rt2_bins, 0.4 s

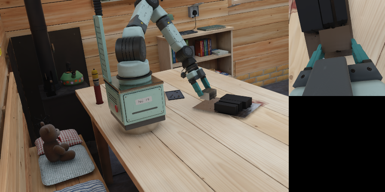R 386 12 86, 22 -45 -87, -90 -44 0, 72. Camera -417 -1296 622, 32 89 -33, 92 -37 -11

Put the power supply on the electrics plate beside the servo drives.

0 129 128 126 127 128 128 86
